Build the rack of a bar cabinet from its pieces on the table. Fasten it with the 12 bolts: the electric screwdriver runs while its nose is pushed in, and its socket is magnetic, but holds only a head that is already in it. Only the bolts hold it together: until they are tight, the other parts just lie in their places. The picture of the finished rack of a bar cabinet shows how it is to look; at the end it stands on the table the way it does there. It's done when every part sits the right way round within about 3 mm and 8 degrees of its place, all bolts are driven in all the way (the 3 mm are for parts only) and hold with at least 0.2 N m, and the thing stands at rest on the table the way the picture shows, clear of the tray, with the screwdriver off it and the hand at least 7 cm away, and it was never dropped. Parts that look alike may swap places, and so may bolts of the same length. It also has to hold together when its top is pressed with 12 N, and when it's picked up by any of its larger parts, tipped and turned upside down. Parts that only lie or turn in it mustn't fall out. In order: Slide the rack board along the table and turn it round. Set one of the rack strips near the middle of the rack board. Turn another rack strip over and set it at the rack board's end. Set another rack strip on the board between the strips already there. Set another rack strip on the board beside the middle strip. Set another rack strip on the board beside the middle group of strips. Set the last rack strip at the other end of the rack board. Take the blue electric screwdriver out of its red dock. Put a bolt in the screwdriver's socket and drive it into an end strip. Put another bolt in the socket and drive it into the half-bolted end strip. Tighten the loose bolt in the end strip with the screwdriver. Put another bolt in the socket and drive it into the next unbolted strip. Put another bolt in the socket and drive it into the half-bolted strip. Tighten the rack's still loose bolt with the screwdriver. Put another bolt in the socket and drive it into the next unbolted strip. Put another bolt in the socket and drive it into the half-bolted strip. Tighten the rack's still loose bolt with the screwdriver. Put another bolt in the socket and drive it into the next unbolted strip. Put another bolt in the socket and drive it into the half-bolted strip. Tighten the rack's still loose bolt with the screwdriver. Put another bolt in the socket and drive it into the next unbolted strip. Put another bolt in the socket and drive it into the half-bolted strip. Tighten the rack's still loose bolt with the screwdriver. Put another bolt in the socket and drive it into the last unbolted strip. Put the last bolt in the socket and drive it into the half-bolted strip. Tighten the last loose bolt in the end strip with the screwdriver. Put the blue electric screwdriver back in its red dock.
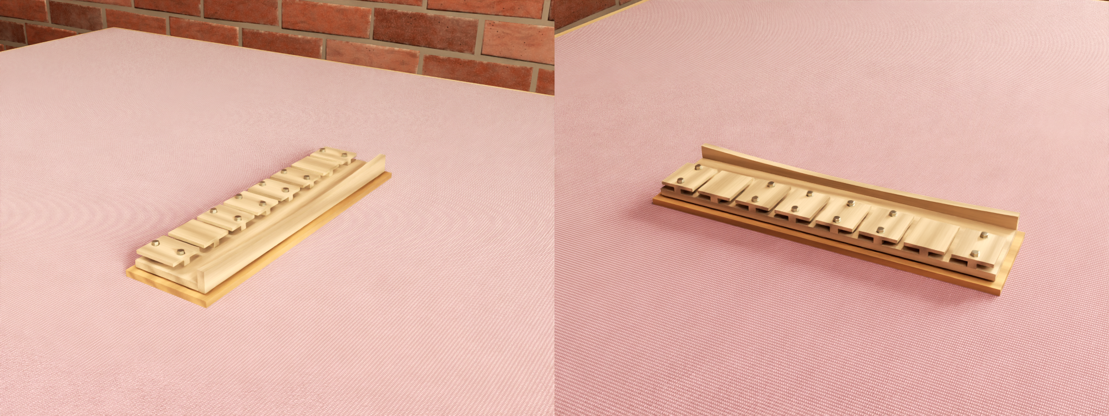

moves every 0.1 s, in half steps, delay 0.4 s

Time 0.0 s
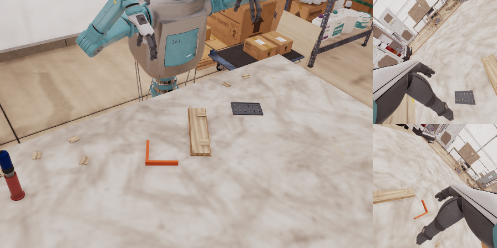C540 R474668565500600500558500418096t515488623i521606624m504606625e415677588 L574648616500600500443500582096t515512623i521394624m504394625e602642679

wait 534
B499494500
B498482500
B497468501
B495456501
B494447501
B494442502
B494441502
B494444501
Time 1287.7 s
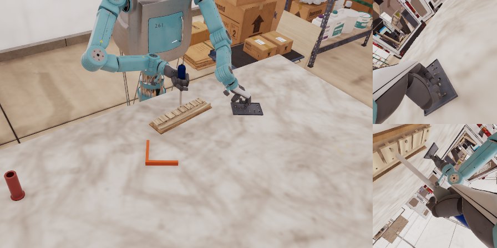C540 R514720579526505404596501526000t537563603i520534573m505533572e418693586 L585761599500600500401500486000t518461606i519448608m507456569e559704669

hold
hold
hold
Ri502513482
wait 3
Rm501511486
hold
R500498500 L500500500501502503500
R503492502 L500496500500506509500
R506480506 L499490502500510521500
R511468509m500511485 L500484504501516535500
R517456511 L499478506502524547500
R521446516e527486488 L499472506498532558500i500502499
R524440518 L498470508492534564500
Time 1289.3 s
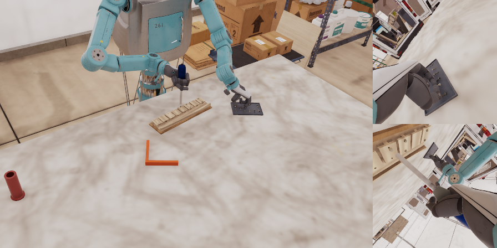C540 R515719579526505404596501527000t537563603i519534573m506533572e418693586 L584760599495600500401495489000t518461606i519448608m507456570e560704669

R524438518 L497468510486534566500
R527438517 L493468512479534566500
R531440519e547482489 L491468511471532564500
R537448525501498498500 L490470513465528563500
R544456529 L490468513458522559500
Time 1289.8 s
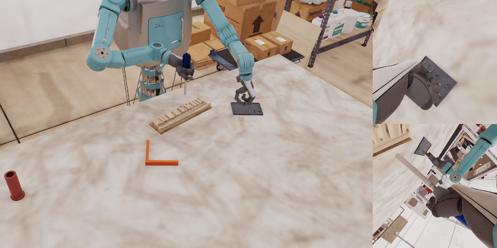C540 R519706582526505404596501526000t537563603i519534573m506533572e423691583 L582753601450586505415450514000t518461606i519448608m507456570e569702674

R548464533502498501500m500511485 L488468514451516555500
R551470535502496501500e570492507 L484466512444508551500
R552474538500496500500 L483466514440500547500
R550476537500496500500 L481468517437490540500
R550474537502496501500 L478472520436482533500e453568563
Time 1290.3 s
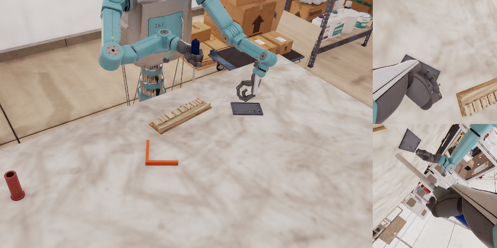C540 R529692589527505404596500527000t537563603i519534573m506533572e436688582 L578743604412547502461425553000t518461606i519448608m507456570e575701679

R551472535502496501500 L473480524435472526500e441574577
R553472536500496500500 L467488527437464522500e429572587
R553474536500496500500 L457496531440456517500e414568594
R549474536502494501500i503513483 L453500531446452511500e402556590
R543478533 L456504530457452508500e402540574
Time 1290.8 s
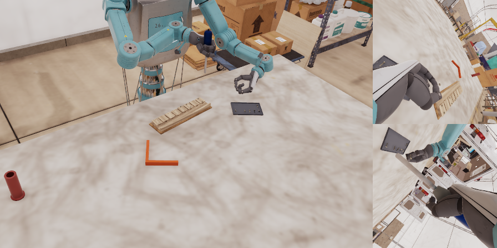C540 R543685599531505405595501531000t537563603i519534573m506533572e454687585 L573733607402509480478456587000t518461606i519448608m507456570e569714691

R535482528 L463508525468458505500e414524553
R525488521 L472508517477470504500e438512534
R516494513502498501500 L482504508486482501500
L491502504493492501500e483502509
hold
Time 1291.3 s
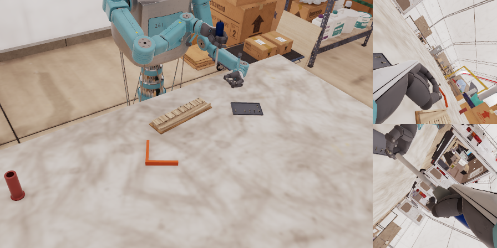C540 R556679608533505406594502534000t537563603i520534573m506533572e469684591 L564731614419481445445496583000t518461606i519448608m507456570e547730714

hold
hold
hold
hold
hold
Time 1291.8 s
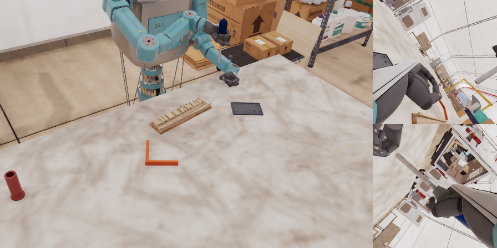C540 R559678610534505406594502534000t537563603i520534573m506533572e473683594 L561732615426476437435502576000t518461606i519448608m507456570e538732719

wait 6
Rm499511484
hold
hold
hold
Rm500511485
hold
Ri502512482
hold
hold
hold
hold
hold
Rm501511485
Lt499499499
hold
hold
hold
Rm500511485
Ri503513483
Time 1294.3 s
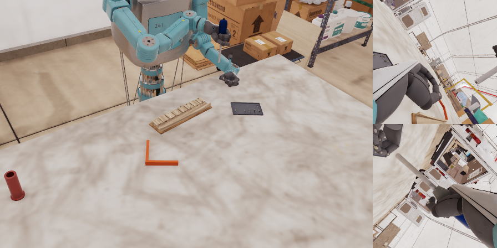C540 R559678610534505406594502534000t537563603i519534573m506533572e473683594 L561732615426476438435502576000t517461606i519448608m507456570e538732719

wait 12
Lt501499500
hold
hold
hold
Rm499511485
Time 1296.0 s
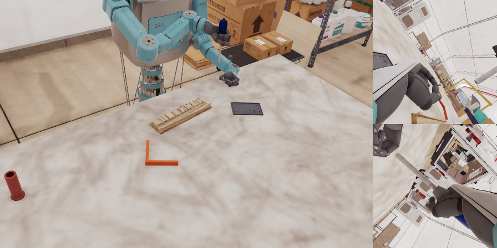C540 R559678610534505406594502534000t537563603i520534573m506533572e473683594 L561732615426476438435502576000t517461606i519448608m507456570e538732719

hold
hold
Rm500511485
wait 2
Ri502513483
hold
R503502499500498500500
R506506497500496500500 L500498500500504500500e513498505
R512512491502492501500 L500498500500508500500
R515518485503488499500 L501500498500510500500e531496501
R519526483503484499500 L499502497500514500500
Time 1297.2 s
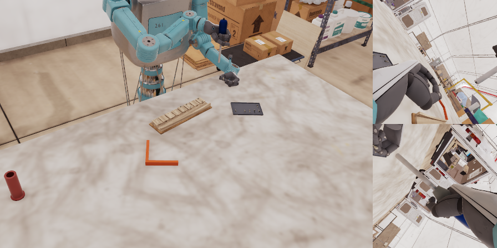C540 R559678610534505406594502534000t537563603i519534573m505533572e473683594 L561732615426476438435502576000t518461606i519448608m507456570e538732719

R524530481500482500500 L501500498500518500500e541492493
R524530481500484500500 L501500498500516500500
R520528484502484501500m501511485e481498489 L503500499501514498500
R514524487502488501500 L500500500500512500500
R508520490502492501500 L502500501500508500500
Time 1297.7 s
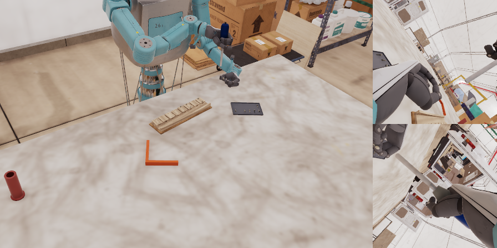C540 R562683608542505409591501542000t537563603i519534573m505533572e469684591 L561732615421476444441502581000t518461606i519448608m507456570e544731719

R505516496 L500500500
R503512499
R500508500i503513483
R500504500
hold
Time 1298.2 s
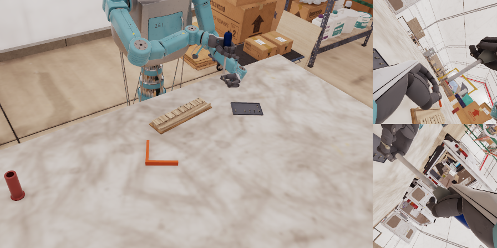C540 R568690604552504415585501552000t537563603i519534573m506533572e464685589 L561732615415476453451502587000t518461606i519448608m507456570e550729716

Rm500511485 L500500500
hold
hold
hold
hold
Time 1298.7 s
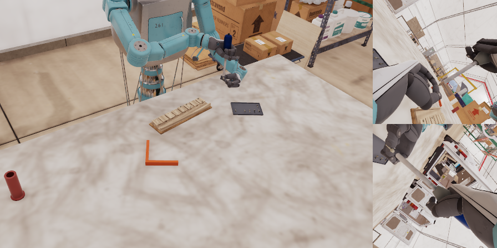C540 R568692604553505415585501553000t537563603i520534573m506533572e464686589 L561732615415476454452502587000t518461606i519448608m507456570e551729716

hold
hold
hold
hold
hold
hold
Rm499511485
hold
hold
hold
hold
hold
Rm500511486
hold
hold
hold
hold
hold
Ri502513483m501511485
hold
hold
hold
hold
Rm500511485
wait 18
Rm499511485
hold
hold
hold
Ri503512482m500511485
hold
hold
hold
Rm501511485
hold
hold
hold
hold
hold
hold
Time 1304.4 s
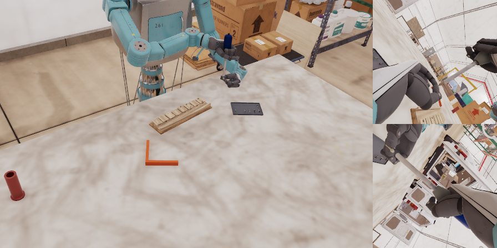C540 R568692604553505415585501553000t537563603i520534573m506533572e464686589 L561732615415476454452502587000t518461606i519448608m507456570e551729716

hold
Rm500511484
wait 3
L500496500
L498492499500498500500
L497490501
L499492502
Ri502513483m499511485 L499494502
L499496502
L499496502
Rm500511485
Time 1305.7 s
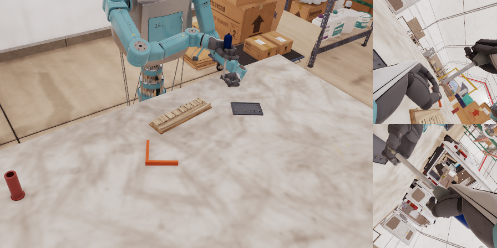C540 R568692604553505415585501553000t537563603i520534573m506533572e464686589 L560730615415476453451502587000t518461606i519448608m507456570e550729717

L500498500
L500496500
hold
L500498500
Ri503513483 L500498500t500498499
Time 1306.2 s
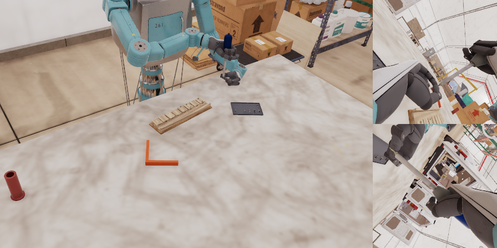C540 R568692604553505415585501553000t537563603i519534573m505533572e464686589 L560729616415476453451502587000t518461606i519448608m507456570e550729717

L500496500
hold
Rm501511485
R500500500500500500500
L500502500
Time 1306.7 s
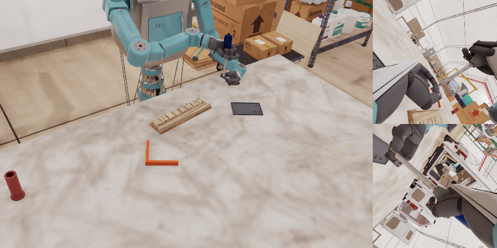C540 R568692604553505415585501553000t537563603i519534573m505533572e464686589 L560729616415476453451502587000t518461606i519448608m507456570e550729718

L500508500
L500510500
Rm500511485 L500512500
L500510500
L500508500
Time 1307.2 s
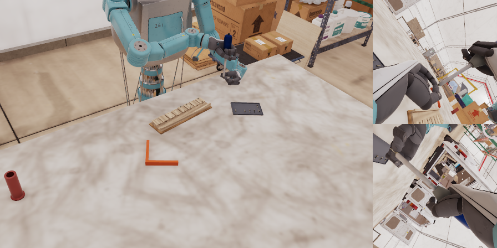C540 R568692604553504415585501553000t537563603i520534573m506533572e464686590 L560728616415476453451502587000t517461606i519448608m507456570e550729718

L500506500
hold
hold
L500500500
hold
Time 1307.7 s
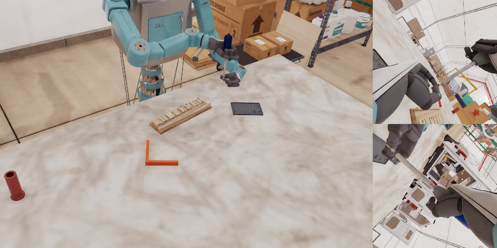C540 R568692604553504415585501553000t537563603i520534573m506533572e464686590 L560731616415476453451502587000t517461606i519448608m507456570e550729716

hold
hold
hold
hold
hold
Rm499511485
hold
hold
hold
hold
hold
Ri502513483m500511486
hold
hold
hold
Rm501511485
hold
hold
hold
hold
hold
hold
Rm500511485
hold
hold
hold
Ri503513483
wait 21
Rm499511485
hold
hold
hold
Rm500511485
hold
hold
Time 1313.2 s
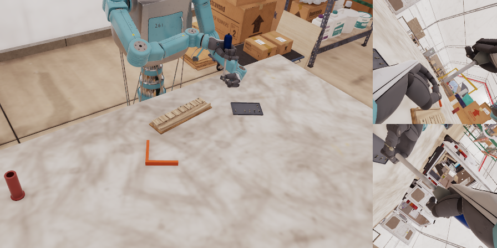C540 R568692604553504415585501553000t537563603i520534573m506533572e464686590 L560732616415476453451502587000t517461606i519448608m507456570e550729716

hold
hold
hold
Rm501511485
hold
hold
hold
hold
hold
hold
Ri502512482m500511484
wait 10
Ri502513483m499511485
hold
L498496499
Rm500511485 L499492497
L499490497
L500488500
L498490499
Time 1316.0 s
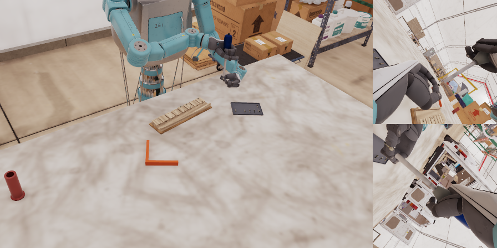C540 R568692604553504415585501553000t537563603i519534573m505533572e464686590 L560732616415476453451502587000t517461606i519448608m507456570e550729716

Ri503513483
L498496499
Rm501511485
L499498502
L500498500
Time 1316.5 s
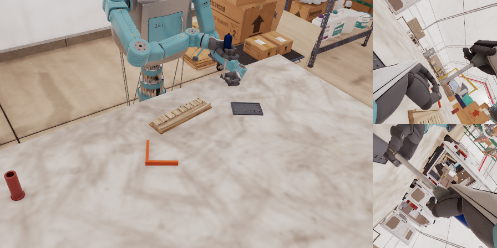C540 R568692604553504415585501553000t537563603i519534573m505533572e464686590 L560729615415476453451502587000t517461606i519448608m507456570e550729717

L500496500
hold
hold
Rm500511485 L500498500
hold
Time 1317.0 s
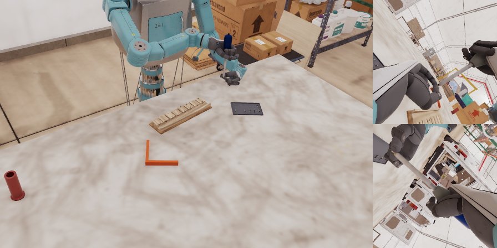C540 R568692604553504415585501553000t537563603i519534573m506533572e464686590 L560728615415476453451502587000t517461606i519448608m507456570e550729717

L500496500
L500498500
L500500500
L500506500
L500510500
L500512500
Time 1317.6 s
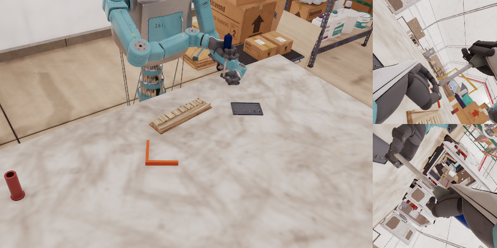C540 R568692604553504415585501553000t537563603i519534573m506533572e464686589 L560728615415476453451502587000t517461606i519448608m507456570e550729717

L500512500
L499510502
L499506502t501498499
L500504500
hold
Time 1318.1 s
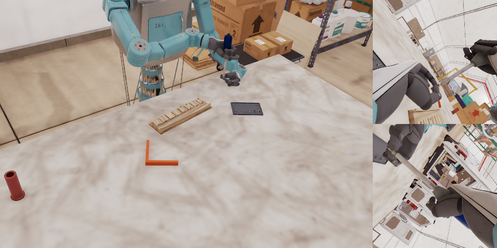C540 R568692604553504415585501553000t537563603i519534573m506533572e464686590 L560730615415476453451502587000t517461606i519448608m507456570e550729716

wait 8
Rm499511486
hold
hold
hold
hold
Rm500511485
hold
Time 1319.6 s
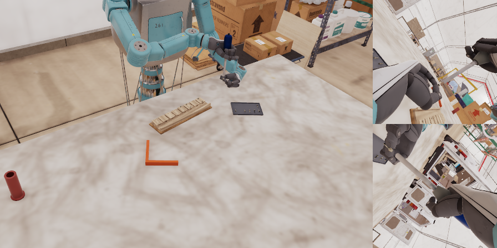C540 R568692604553504415585501553000t537563603i519534573m506533572e464686590 L560731615415476453451502587000t518461606i519448608m507456570e550729716

hold
hold
hold
Rm501511485
hold
hold
hold
hold
hold
Rm500511485
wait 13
Rm499511485
hold
hold
Rm500511485
hold
hold
hold
hold
hold
hold
hold
hold
Rm501511485
hold
hold
hold
hold
hold
hold
hold
Rm500511485
hold
Ri502513483
hold
hold
hold
hold
Lt500499499
Rm499511484
hold
Lt500498499
hold
hold
Rm500511485
hold
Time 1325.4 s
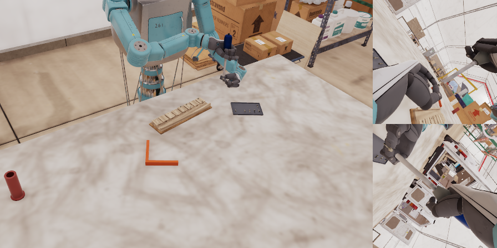C540 R568692604553504415585501553000t537563603i519534573m505533572e464686590 L560731615415476453451502587000t518461606i519448608m507456570e550729716

Rm501511485
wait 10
Ri503512482
hold
hold
Rm500511485
hold
hold
hold
hold
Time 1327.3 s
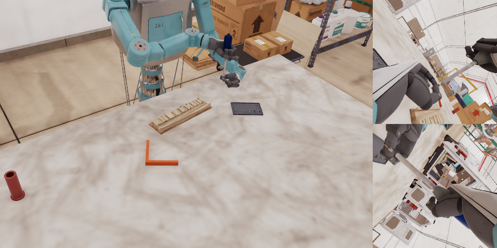C540 R568692604553504415585501553000t537563603i519534573m506533572e464686590 L560731615415476453451502587000t518461606i519448608m507456570e550729716

hold
hold
hold
hold
hold
hold
hold
Ri502513483
hold
hold
hold
hold
hold
hold
Rm499511485
hold
Ri503513483
Rm500511485
hold
hold
hold
hold
hold
hold
Rm501511485
hold
hold
hold
hold
Rm500511485
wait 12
Ri502513483m499511485
hold
hold
hold
hold
R495496497
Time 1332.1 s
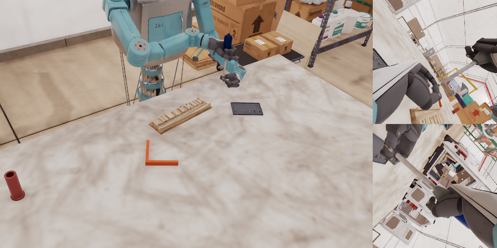C540 R568692604553504415585501553000t537563603i519534573m505533572e464686590 L560731615415476453451502587000t518461606i519448608m507456570e550729716

R490494494m500511485
R480490487
R472486480
R463482475m501511485e463482475
R459482471
R461482471
R466482474
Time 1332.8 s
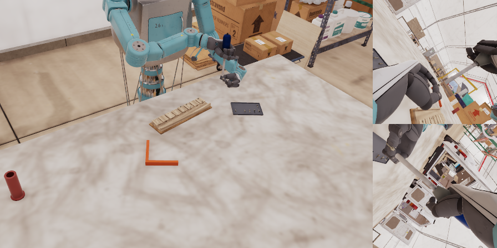C540 R566691602553504415585501553000t537563603i519534573m505533572e462686588 L560731615415476453451502587000t518461606i519448608m507456570e550729716

R474488481
R482492488
hold
hold
hold
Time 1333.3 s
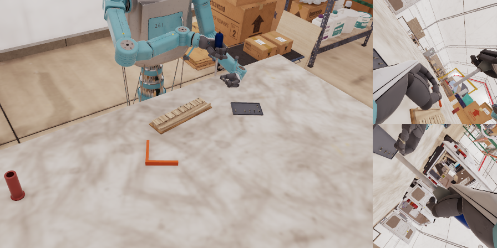C540 R556687595553504415585501553000t537563603i519534573m506533572e451682582 L560731615415476453451502587000t518461606i519448608m507456570e550729716

hold
Ri503513483
Rm500511486
hold
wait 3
Rm500511485
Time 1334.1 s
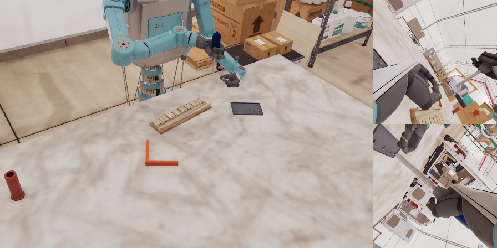C540 R554686594553504415585501553000t537563603i520534573m506533572e448681581 L560731615415476453451502587000t518461606i519448608m507456570e550729716

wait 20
Rm499511485
hold
hold
hold
hold
Rm500511485
L500500500500502500500
L501500503503504495500
L503500506507506488500
L507502508512512475500
Ri502512482m501511484 L508506511518518464500e564476517
L508512514523520451500
L508518514527520439500
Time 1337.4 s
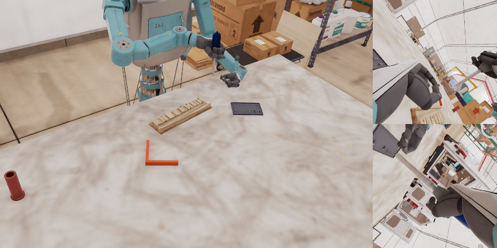C540 R554686594553504415585501553000t537563603i520534573m505533572e448681581 L560732615414479454453502588000t518461606i519448608m507456570e551729716

L507522513531518432500t500499500
L504526514529512431500
L501530514525506429500
R497498501m500511485 L497534514522502428500
L495536513525498427500
